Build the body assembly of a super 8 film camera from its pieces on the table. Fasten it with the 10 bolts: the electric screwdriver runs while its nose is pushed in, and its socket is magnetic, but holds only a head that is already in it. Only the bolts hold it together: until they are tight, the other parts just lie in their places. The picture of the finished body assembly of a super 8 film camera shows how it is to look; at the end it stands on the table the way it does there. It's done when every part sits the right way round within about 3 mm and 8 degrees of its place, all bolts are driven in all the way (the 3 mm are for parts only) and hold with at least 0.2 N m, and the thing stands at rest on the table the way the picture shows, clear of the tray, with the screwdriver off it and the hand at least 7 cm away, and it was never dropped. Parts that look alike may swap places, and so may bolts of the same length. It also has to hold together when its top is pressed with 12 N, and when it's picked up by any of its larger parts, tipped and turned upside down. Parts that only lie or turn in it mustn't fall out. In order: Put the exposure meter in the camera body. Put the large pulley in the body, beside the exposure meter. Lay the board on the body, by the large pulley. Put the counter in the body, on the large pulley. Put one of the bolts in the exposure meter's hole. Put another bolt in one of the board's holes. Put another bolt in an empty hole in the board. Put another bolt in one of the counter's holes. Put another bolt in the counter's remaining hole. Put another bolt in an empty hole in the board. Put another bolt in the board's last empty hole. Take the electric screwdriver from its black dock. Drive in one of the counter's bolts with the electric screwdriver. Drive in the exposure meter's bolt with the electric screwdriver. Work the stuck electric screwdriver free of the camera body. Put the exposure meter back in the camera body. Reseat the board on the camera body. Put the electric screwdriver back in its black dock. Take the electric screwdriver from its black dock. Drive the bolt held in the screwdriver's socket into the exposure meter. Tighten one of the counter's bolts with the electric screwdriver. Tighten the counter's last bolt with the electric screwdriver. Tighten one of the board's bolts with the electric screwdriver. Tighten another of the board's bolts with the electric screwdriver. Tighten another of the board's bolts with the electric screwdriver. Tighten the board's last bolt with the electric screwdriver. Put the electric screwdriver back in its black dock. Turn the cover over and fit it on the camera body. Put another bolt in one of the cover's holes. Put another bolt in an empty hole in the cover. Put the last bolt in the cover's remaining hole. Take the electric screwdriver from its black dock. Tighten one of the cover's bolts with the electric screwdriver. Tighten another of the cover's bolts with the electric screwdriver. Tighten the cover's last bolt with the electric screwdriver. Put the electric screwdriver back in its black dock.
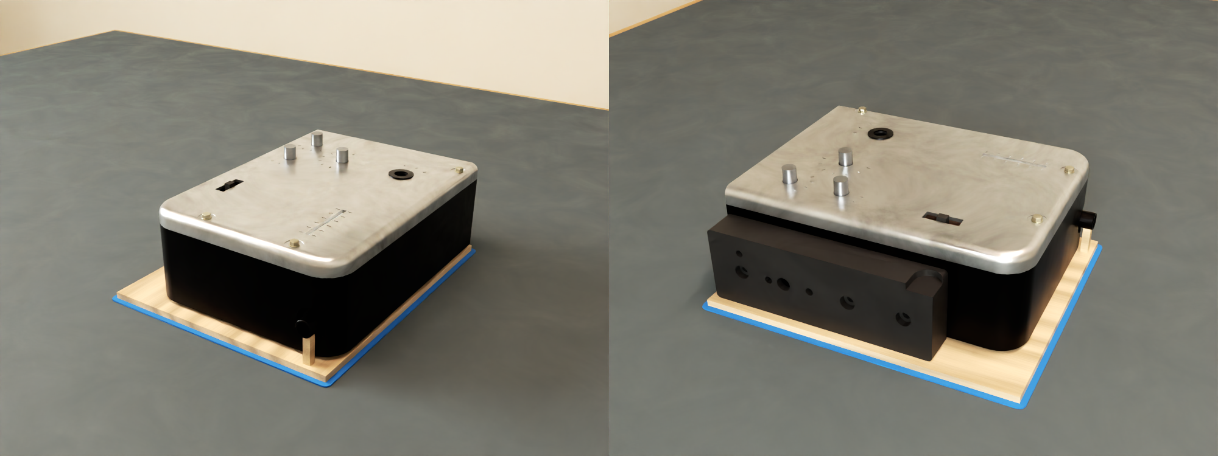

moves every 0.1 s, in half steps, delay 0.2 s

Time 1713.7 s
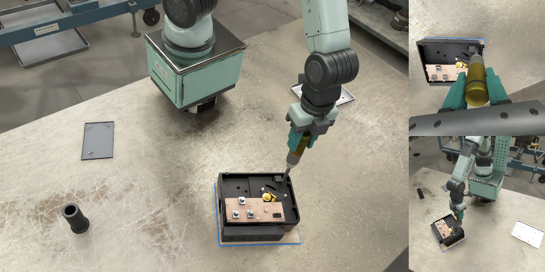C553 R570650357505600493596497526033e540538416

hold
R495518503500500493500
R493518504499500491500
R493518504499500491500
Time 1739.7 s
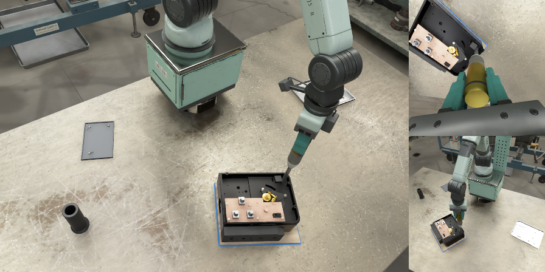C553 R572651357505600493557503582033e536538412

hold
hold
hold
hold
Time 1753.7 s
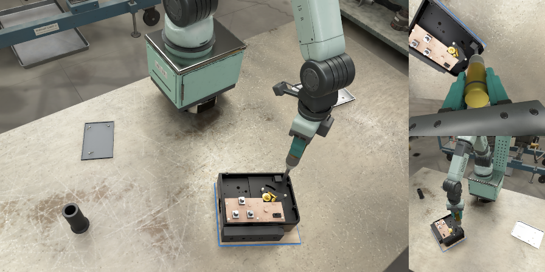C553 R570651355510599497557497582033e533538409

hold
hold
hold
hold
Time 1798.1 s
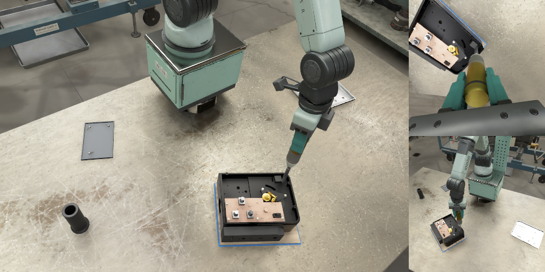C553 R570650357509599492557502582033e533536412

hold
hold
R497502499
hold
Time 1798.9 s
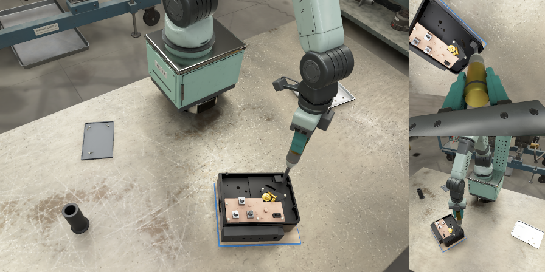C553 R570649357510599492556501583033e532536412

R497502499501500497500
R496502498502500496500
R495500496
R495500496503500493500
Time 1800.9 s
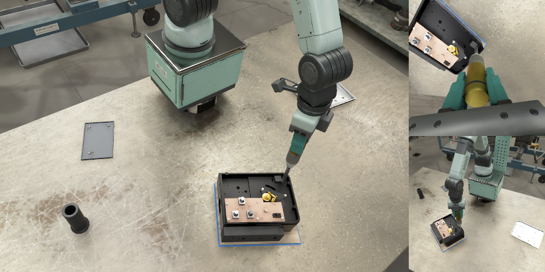C553 R570649356511599493556499583033e531536411

hold
hold
hold
hold
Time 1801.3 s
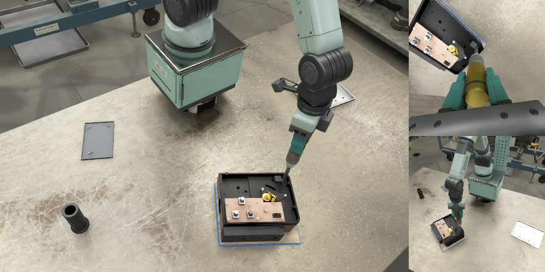C553 R570649356511599493556499583033e531536411

R496500498502500496500
R498500497
R498500497503502498500
R498500497
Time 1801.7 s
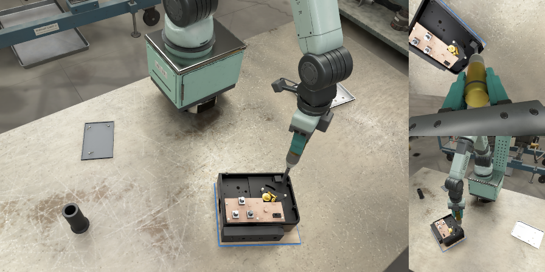C553 R570649356511599493556499583033e531536411

R500500496504500500500
hold
hold
hold
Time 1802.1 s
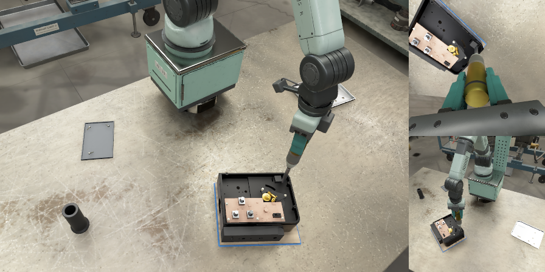C553 R570649356510599494556499583033e532536411

hold
hold
hold
hold
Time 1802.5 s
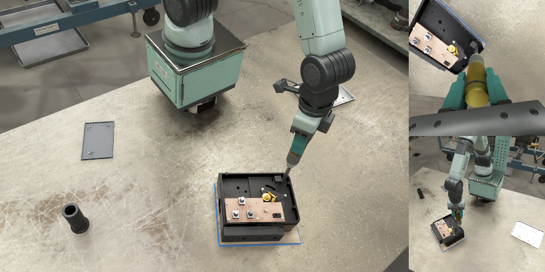C553 R570649356510599494556499583033e532537411

hold
hold
hold
hold
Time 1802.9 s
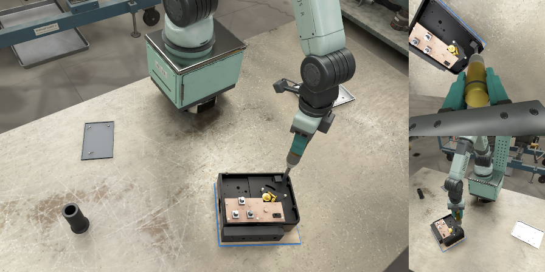C553 R570649356510599494556499583033e532537411

hold
hold
hold
hold
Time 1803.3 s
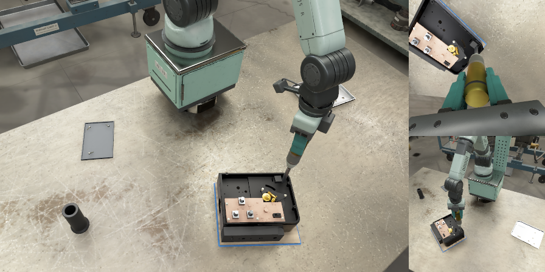C553 R570649356510599494556499583033e532537411

hold
hold
hold
hold
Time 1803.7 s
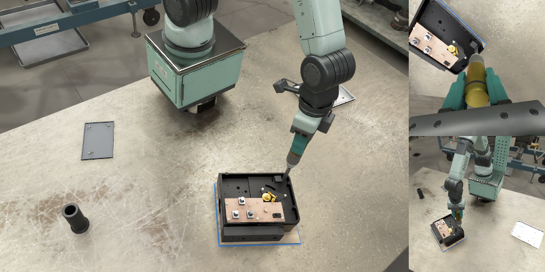C553 R570649356510599494556499583033e532537411

hold
R496500498502500496500
R495500496
R495500496504500495500
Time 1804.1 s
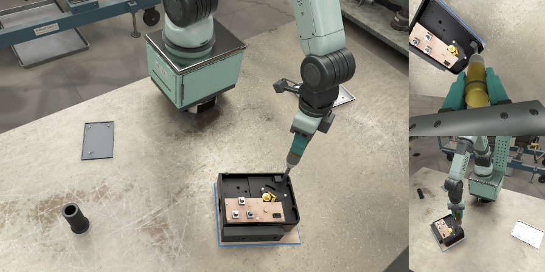C553 R570649356510599494556499583033e532536411

R493500497503500493500
hold
hold
hold
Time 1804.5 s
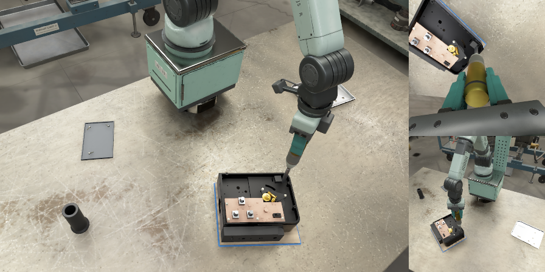C553 R570649356511599495556498583033e531536410

hold
hold
hold
hold
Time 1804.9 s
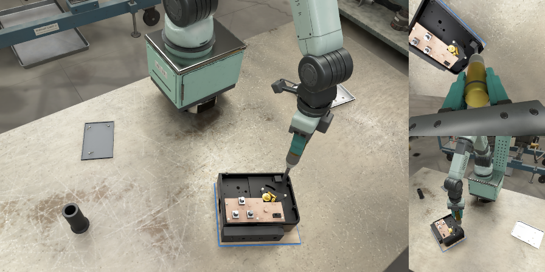C553 R570649356511599494556498583033e531536410

hold
hold
hold
hold
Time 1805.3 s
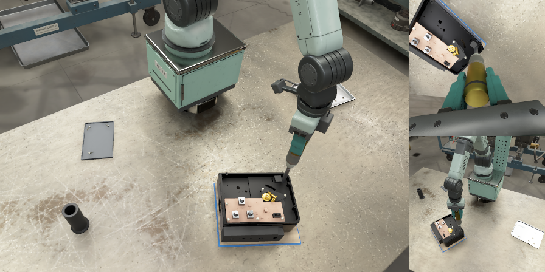C553 R570649356511599494556498583033e531536410

hold
hold
hold
hold
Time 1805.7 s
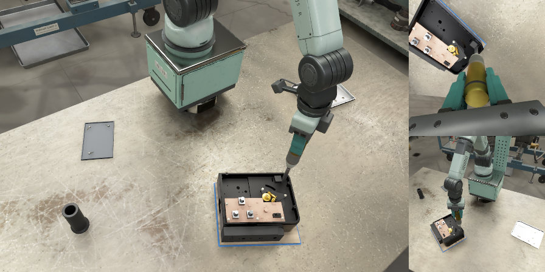C553 R570649356511599494556498583033e531536410

hold
hold
hold
hold
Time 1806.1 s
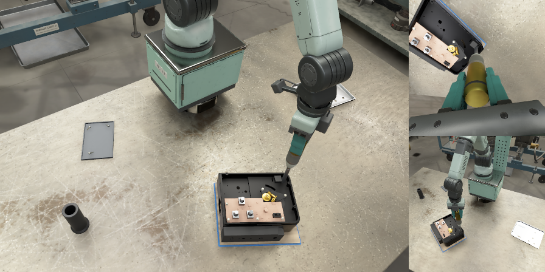C553 R570649356511599494556498583033e531536410

hold
R498500497
hold
R498498497503502498500
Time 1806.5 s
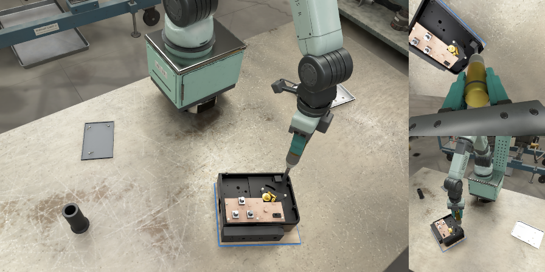C553 R570649356511599494556498583033e531536410

hold
hold
hold
hold
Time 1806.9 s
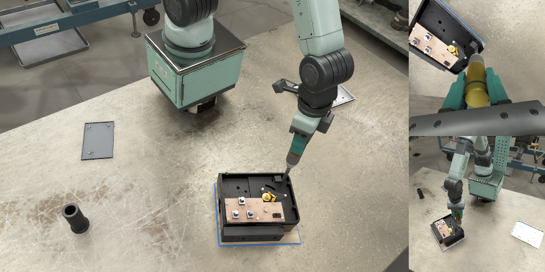C553 R570649356511599495557498582033e532536410

hold
hold
hold
hold
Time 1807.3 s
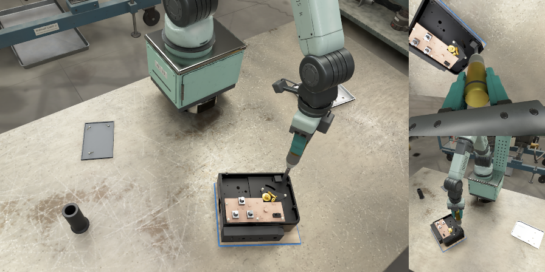C553 R570649356511599495557498582033e532536410

hold
hold
hold
hold
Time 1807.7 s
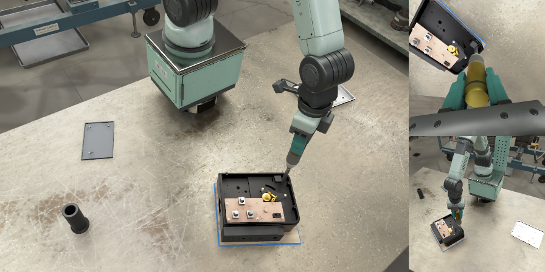C553 R570649356511599495557498582033e532536410

hold
hold
hold
hold
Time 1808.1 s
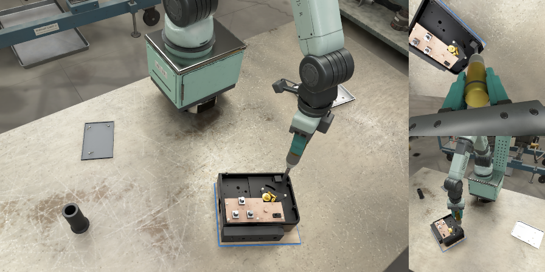C553 R570649356511599495557498582033e532536410

hold
hold
hold
hold
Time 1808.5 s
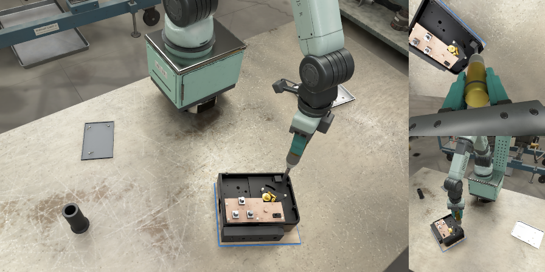C553 R570649356511599495557498582033e532536410

hold
R496498498502500496500
R496500498
hold
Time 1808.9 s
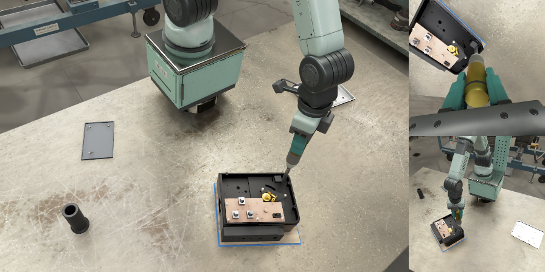C553 R570649356511599495557498582033e532536410

hold
hold
hold
hold
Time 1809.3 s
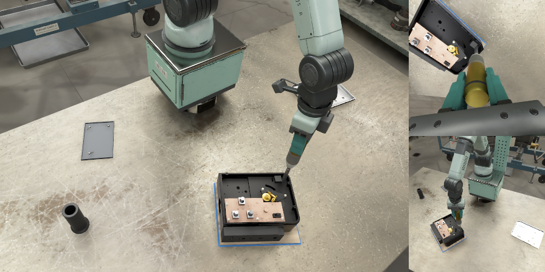C553 R570649356511599494556499583033e531536410

hold
hold
hold
hold
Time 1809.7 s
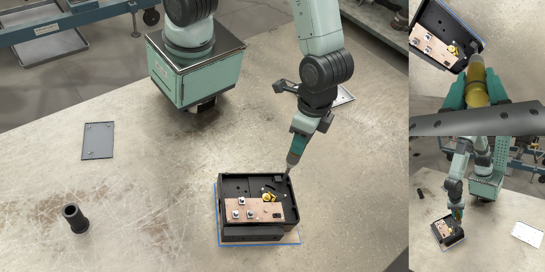C553 R570649356511599495556499583033e532536410

hold
hold
hold
hold
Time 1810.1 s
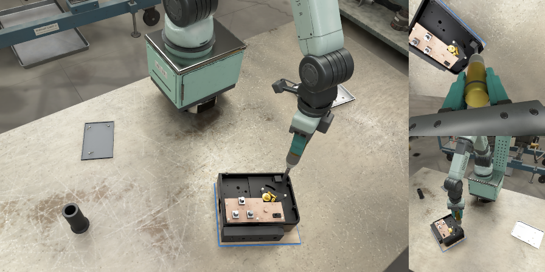C553 R570649356511599495556498583033e531536410

hold
hold
hold
hold
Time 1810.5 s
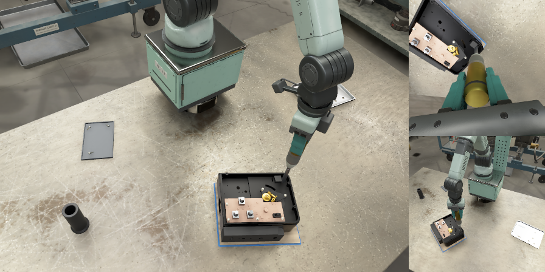C553 R570649356511599494556499583033e531536410

hold
hold
hold
hold
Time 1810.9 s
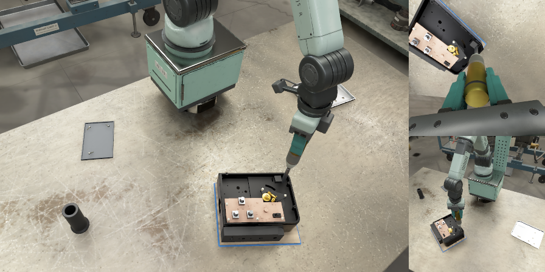C553 R570649356511599495556498583033e531536410

hold
hold
hold
R496500498
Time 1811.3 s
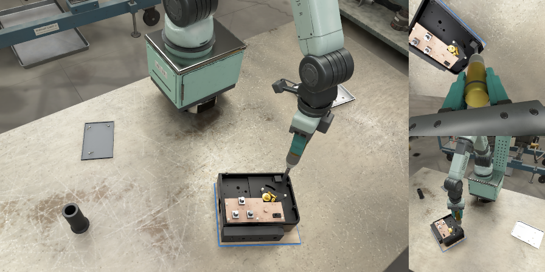C553 R570649356511599495556498583033e532536410

R496500498502500496500
hold
hold
hold
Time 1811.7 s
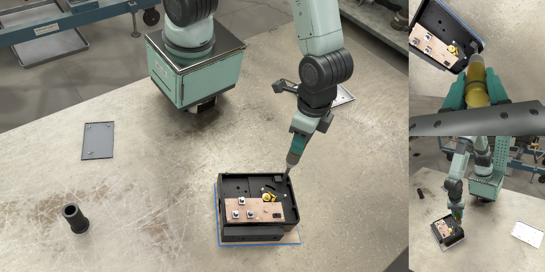C553 R570649356511599494556499583033e531536410

hold
hold
hold
hold
